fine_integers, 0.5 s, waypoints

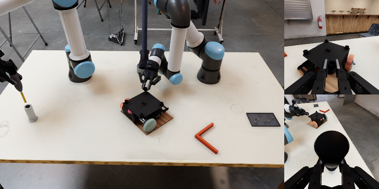R 453 -596 272, 20 76 -62, 97 -26 0, 33. L 314 16 127, 93 -25 -28, -26 -97 0, 19. Camera 1334 13 937, -76 -2 -65, -2 100 0
45317,-59620,27166,-19311,-14829,-9242,3294,31392,1558,12707,23722,-3149,17789,1864

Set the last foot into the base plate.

45309,-59639,27251,-19308,-14828,-9245,2316,31517,1668,11139,23713,-3149,17799,0
